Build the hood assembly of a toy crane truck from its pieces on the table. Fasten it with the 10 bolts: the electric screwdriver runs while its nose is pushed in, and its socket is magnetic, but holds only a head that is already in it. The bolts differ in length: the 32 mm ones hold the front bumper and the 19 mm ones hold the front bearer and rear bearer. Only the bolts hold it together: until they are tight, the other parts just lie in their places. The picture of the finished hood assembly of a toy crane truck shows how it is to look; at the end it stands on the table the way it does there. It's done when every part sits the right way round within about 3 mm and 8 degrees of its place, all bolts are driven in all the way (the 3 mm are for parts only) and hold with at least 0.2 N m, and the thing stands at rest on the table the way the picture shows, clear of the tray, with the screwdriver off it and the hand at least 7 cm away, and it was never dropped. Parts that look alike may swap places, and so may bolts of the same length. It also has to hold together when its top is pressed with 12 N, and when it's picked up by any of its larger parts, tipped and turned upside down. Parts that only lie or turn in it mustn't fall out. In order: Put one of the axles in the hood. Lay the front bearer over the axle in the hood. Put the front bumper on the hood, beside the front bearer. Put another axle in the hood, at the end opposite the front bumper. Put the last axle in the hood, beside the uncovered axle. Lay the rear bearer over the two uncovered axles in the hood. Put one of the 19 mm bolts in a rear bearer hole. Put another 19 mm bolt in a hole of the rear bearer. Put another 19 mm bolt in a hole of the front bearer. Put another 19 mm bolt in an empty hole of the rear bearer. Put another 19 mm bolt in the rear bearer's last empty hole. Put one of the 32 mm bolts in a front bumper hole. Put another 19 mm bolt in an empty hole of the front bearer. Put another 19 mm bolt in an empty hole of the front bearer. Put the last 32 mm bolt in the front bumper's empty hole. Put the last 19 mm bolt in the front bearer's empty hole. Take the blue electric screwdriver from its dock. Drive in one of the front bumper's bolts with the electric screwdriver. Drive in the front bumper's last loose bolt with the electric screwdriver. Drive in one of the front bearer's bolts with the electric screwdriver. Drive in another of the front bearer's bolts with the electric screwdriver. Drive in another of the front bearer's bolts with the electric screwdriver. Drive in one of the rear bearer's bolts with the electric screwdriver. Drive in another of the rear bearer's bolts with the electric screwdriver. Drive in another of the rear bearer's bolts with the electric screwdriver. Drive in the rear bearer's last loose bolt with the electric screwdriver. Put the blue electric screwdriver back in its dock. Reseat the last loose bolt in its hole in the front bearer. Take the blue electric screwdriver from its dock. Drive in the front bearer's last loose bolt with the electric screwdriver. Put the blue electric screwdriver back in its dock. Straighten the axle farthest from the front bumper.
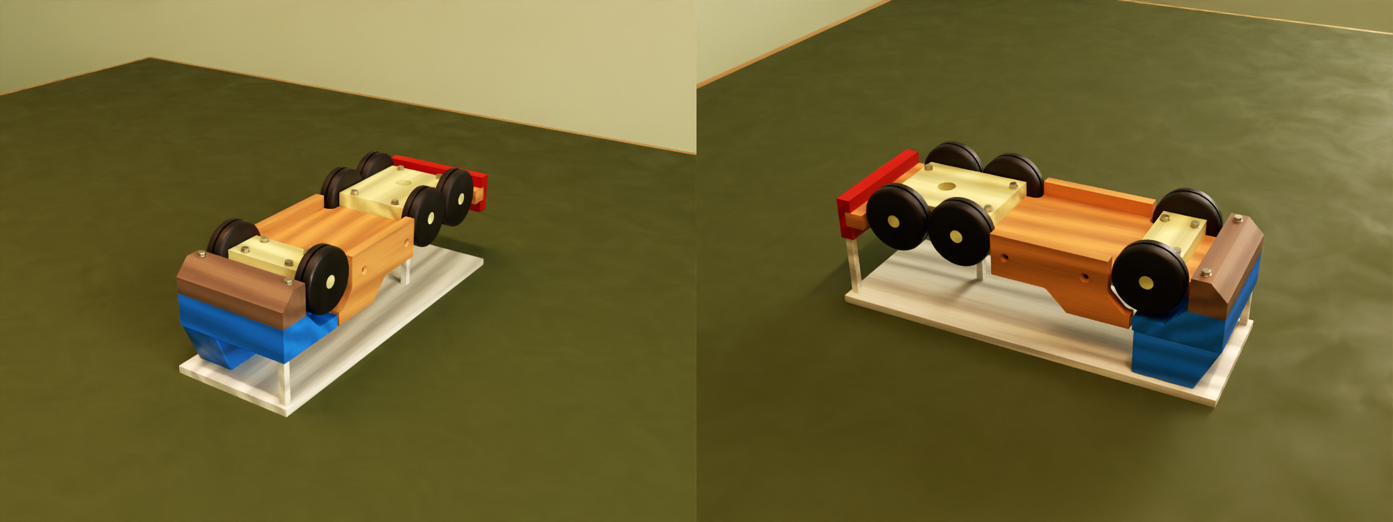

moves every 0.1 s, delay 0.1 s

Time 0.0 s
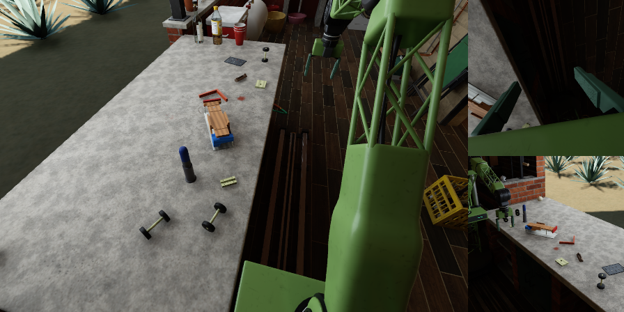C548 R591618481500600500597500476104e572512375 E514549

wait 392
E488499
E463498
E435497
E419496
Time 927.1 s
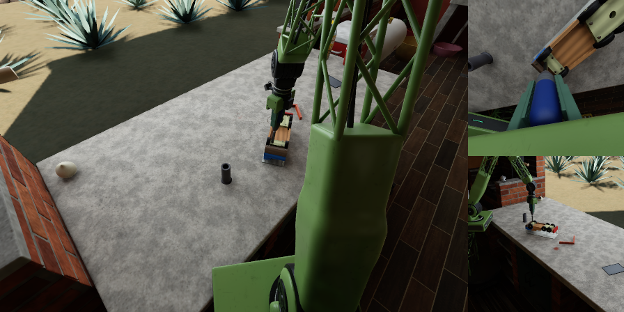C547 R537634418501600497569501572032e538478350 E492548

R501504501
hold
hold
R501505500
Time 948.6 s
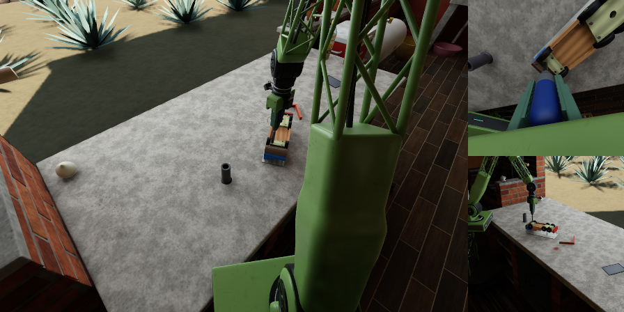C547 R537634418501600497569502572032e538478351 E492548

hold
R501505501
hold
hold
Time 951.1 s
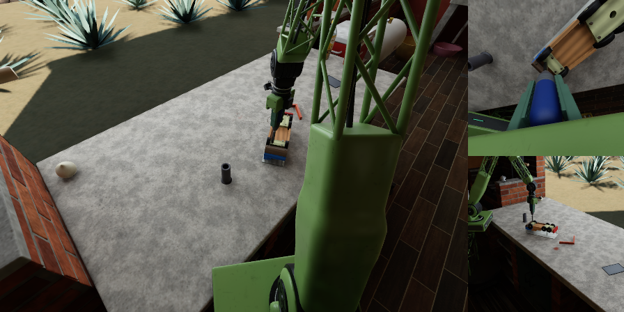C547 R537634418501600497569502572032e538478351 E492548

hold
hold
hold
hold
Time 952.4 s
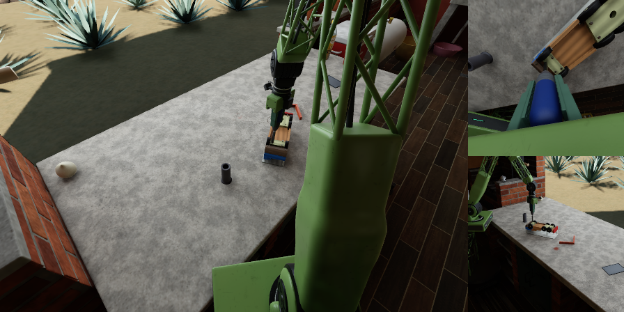C547 R537634418501600497569502572032e538478351 E492548

hold
hold
hold
hold
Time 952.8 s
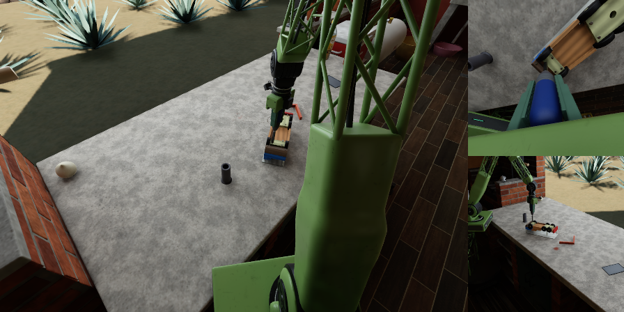C547 R537634418501600497569502572032e538478351 E492548

hold
R501506501
hold
hold
hold
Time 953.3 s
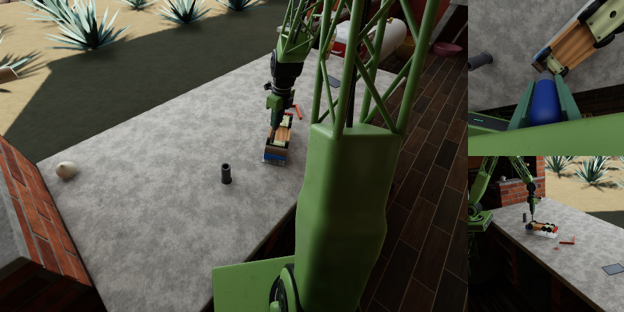C547 R537634418501600496569502572032e538478351 E492548

hold
hold
hold
hold
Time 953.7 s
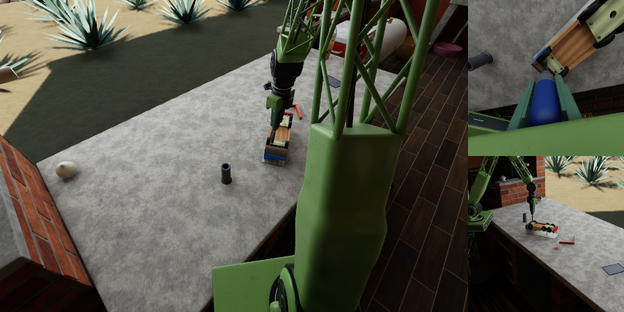C547 R537634418501600496569502572032e538478351 E492548

R501505500
hold
hold
R501506501
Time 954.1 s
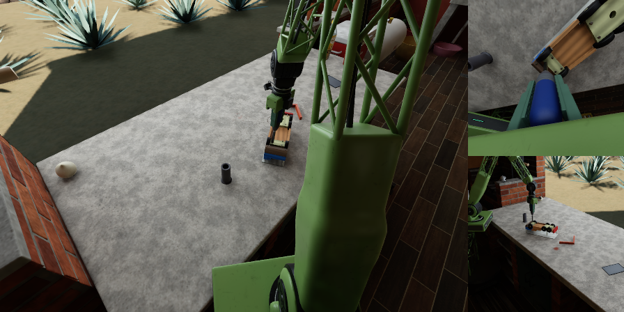C547 R537634418501600497569501572032e538478351 E492548

hold
hold
R501505501
hold
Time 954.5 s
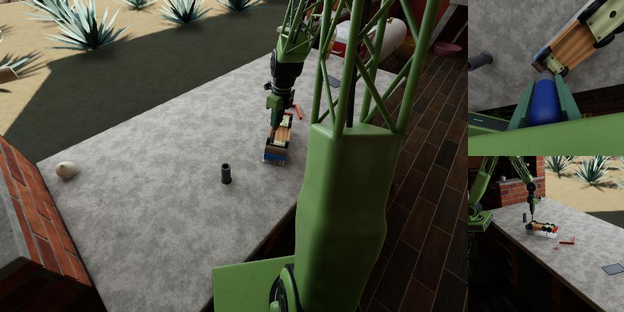C547 R537634418501600497569502572032e538478351 E492548

hold
hold
hold
R502506500
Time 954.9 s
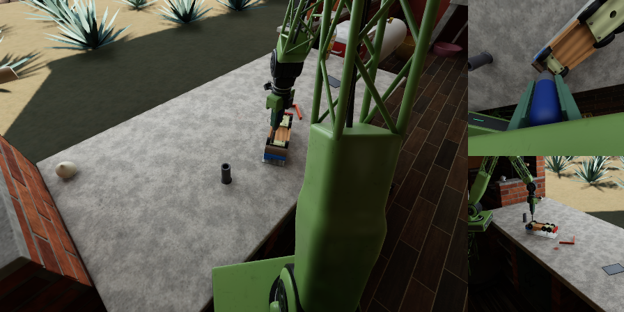C547 R537634418501600496569502572032e538478351 E492548

hold
R501506501
R501506501
hold
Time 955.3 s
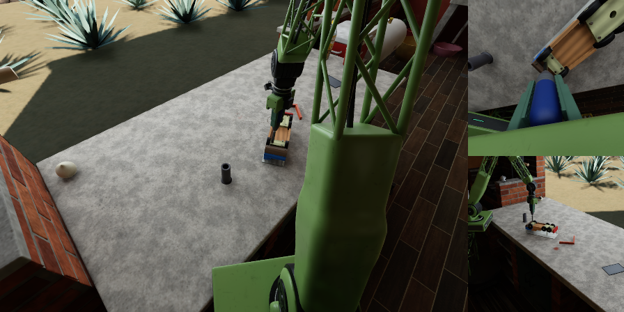C547 R537634418501600497569502572032e538478351 E492548

hold
hold
R501504501
R501500500
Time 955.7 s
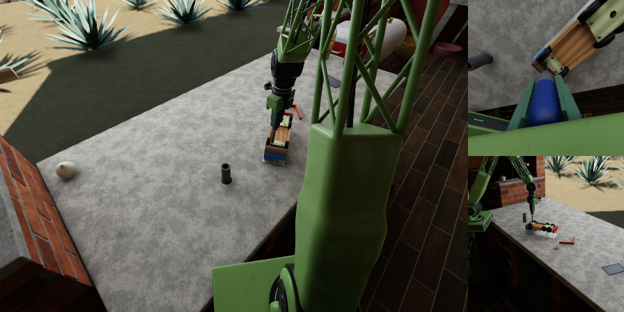C547 R537634418501600497569502572032e538478351 E492548

R501494500
R502488500
R502485501
R501488500
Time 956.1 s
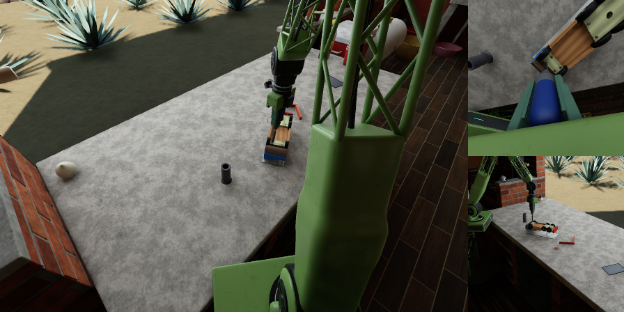C547 R537630418502600497569501572032e538476347 E492548

R501495500
hold
hold
R500499500
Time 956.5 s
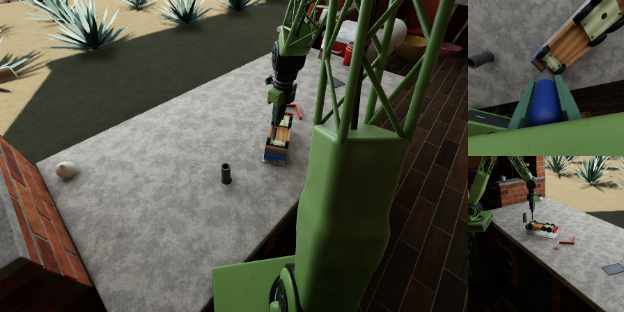C547 R538628418502600497569501572032e538476346 E492548

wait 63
R499500500
R498502500
R498503500
R499503500
R500503500
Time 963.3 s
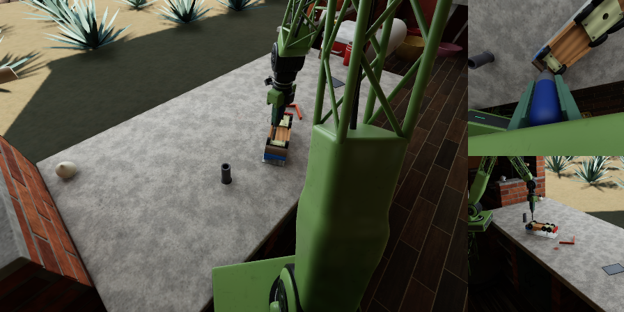C547 R537630418502600497569501572032e538476347 E492548

R500502500
R500501500
R500501499
R500502500
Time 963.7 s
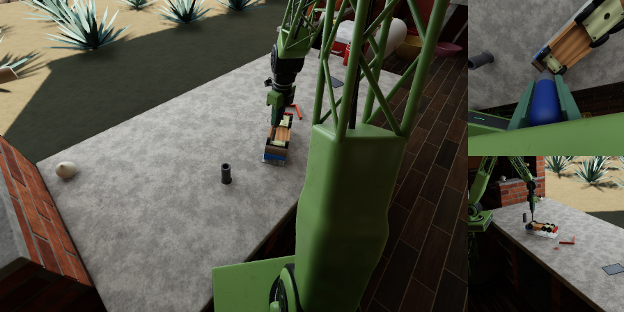C547 R537631418502600497569501572032e538477348 E492548

R500501500
R500501500
R500502499
R500503500
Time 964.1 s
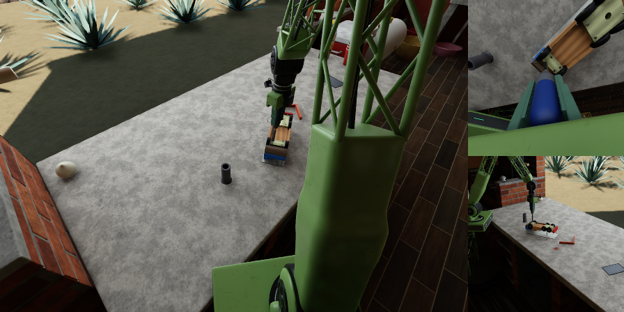C547 R537632418502600497569501572032e538477349 E492548

R501502501
R501502501
R500502501
R500503501
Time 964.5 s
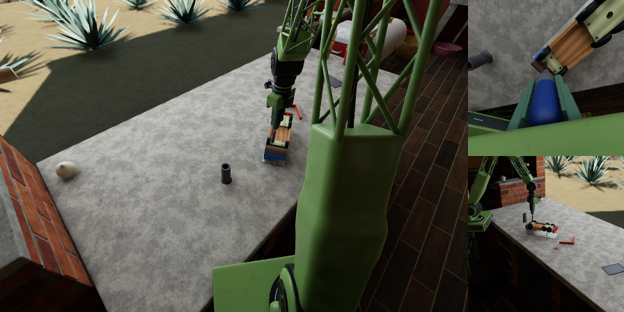C547 R537633419502600497569501572032e538478350 E492548

R500503501
R500503500
R500503500
hold
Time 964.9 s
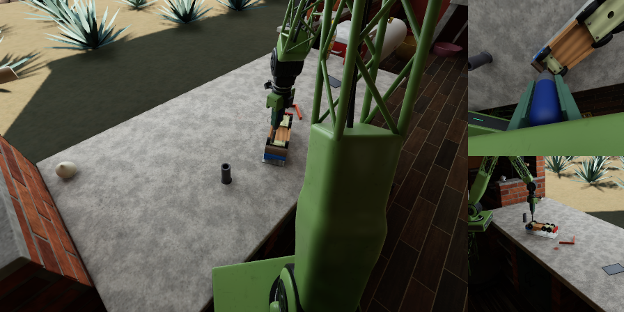C547 R537633419502600497569501572032e538478350 E492548

R500503501
R500504501
hold
hold
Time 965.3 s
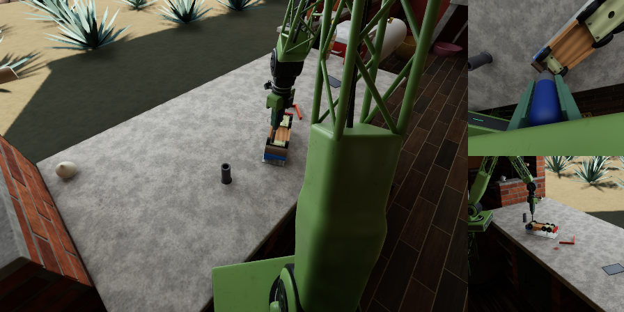C547 R537634419502600496569501572032e538478351 E492548

hold
R501504501
hold
hold
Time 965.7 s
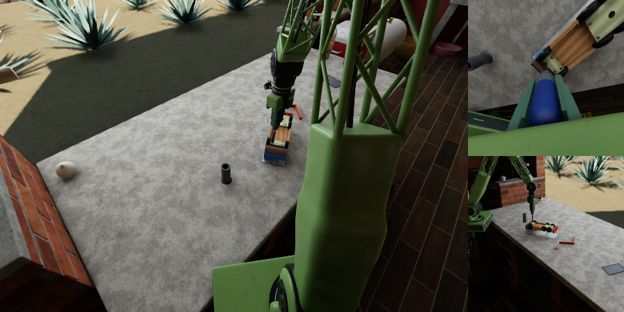C547 R537634419501600496569502572032e538478351 E492548

R500504501
hold
hold
R501505501
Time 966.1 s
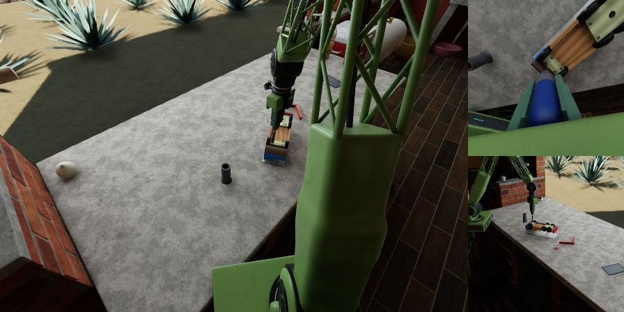C547 R537634419501600496569502572032e538478351 E492548

hold
R501504501
hold
hold
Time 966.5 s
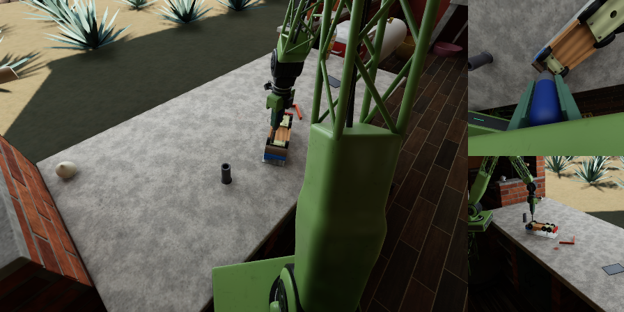C547 R537634418501600496569502572032e538478351 E492548

hold
hold
hold
hold
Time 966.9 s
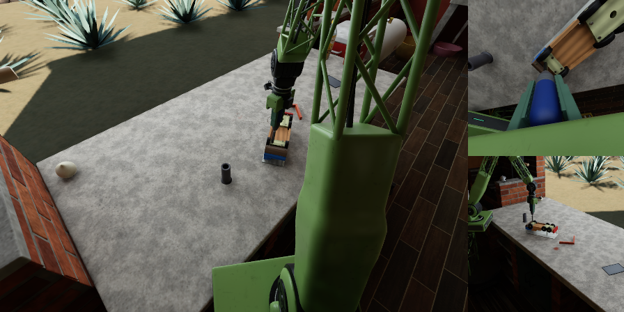C547 R537634418501600496569502572032e538478351 E492548

hold
hold
hold
hold
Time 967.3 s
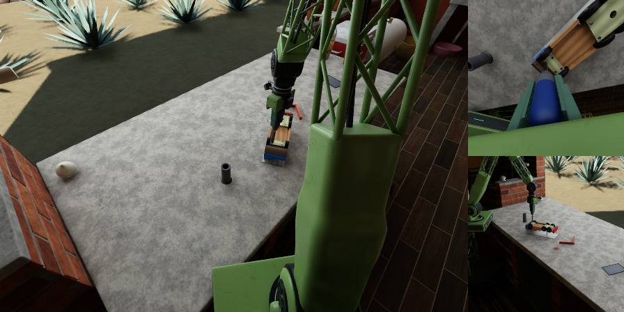C547 R537634418501600496569502572032e538478351 E492548

R501504501
hold
hold
hold
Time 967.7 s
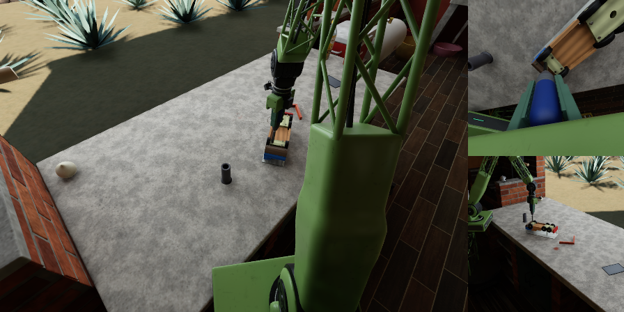C547 R537634418501600496569502572032e538478351 E492548

hold
hold
hold
hold
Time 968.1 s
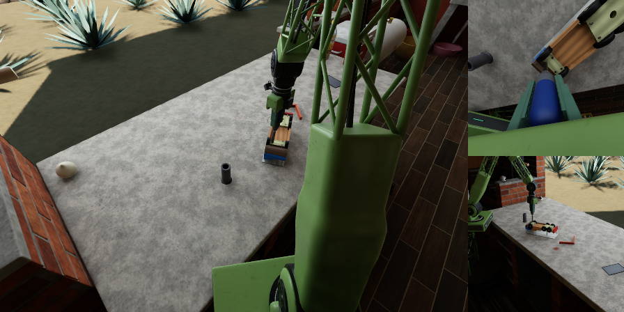C547 R537634418501600496569502572032e538478351 E492548

hold
hold
hold
hold
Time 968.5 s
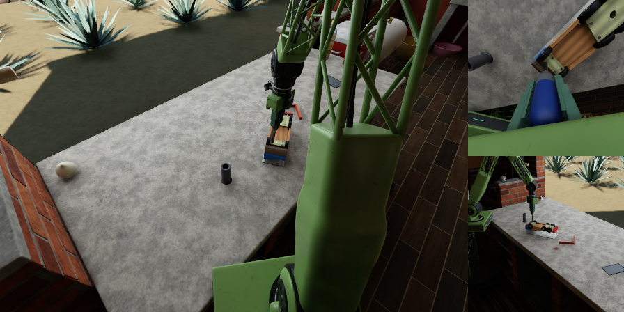C547 R537634418501600496569502572032e538478351 E492548

hold
hold
hold
hold
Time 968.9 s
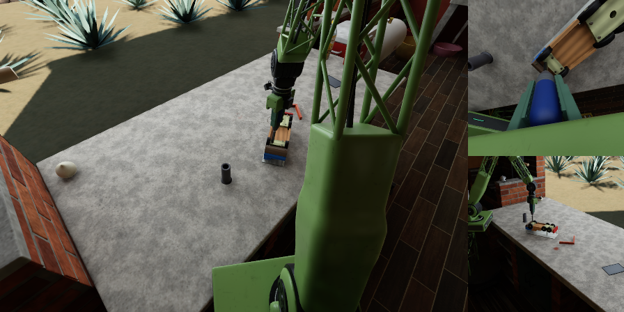C547 R537634418501600497569502572032e538478351 E492548

R501503502
hold
R501504501
hold
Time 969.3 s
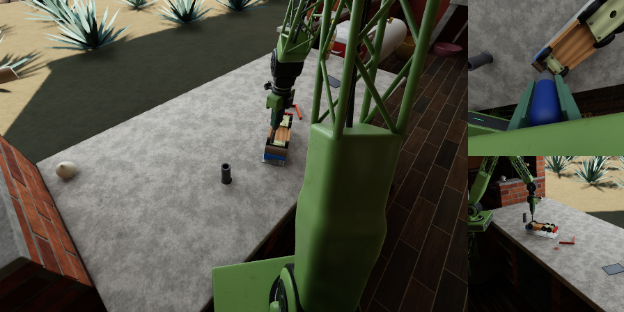C547 R537634418501600496569502572032e538478351 E492548

hold
hold
hold
hold
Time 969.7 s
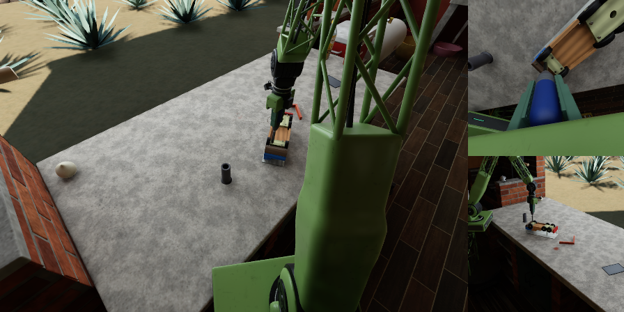C547 R537634418501600496569502572032e538478351 E492548

hold
hold
hold
hold
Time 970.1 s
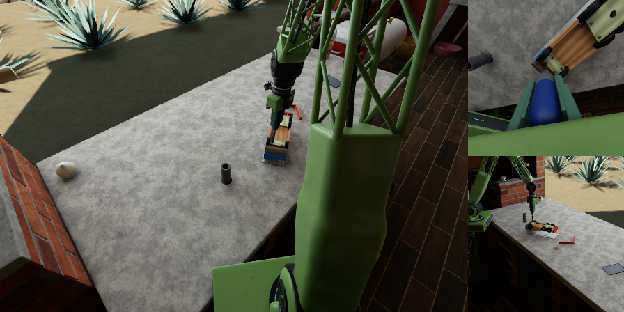C547 R537634418501600496569502572032e538478351 E492548

hold
hold
hold
hold
